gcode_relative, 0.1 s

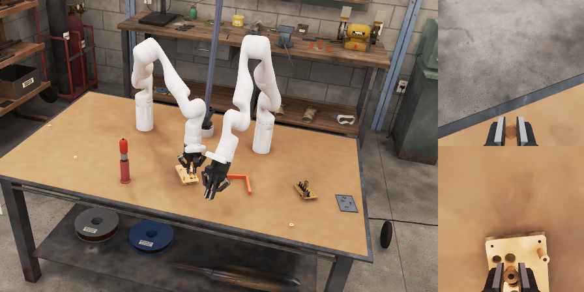R 450 59 63, -1 0 -100, 46 -89 0, 15. L 662 199 120, 47 -17 -87, -34 -94 0, 12. Camera 1915 461 1125, -84 -16 -52, -23 97 8

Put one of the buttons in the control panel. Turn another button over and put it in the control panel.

T1 G91 G1 X0.9 Y0.6 Z-4.4 A0.0 B0.0 C0.0 S7.6
T2 G91 G1 X0.0 Y-0.1 Z0.0 A0.0 B0.0 C0.0 S7.0
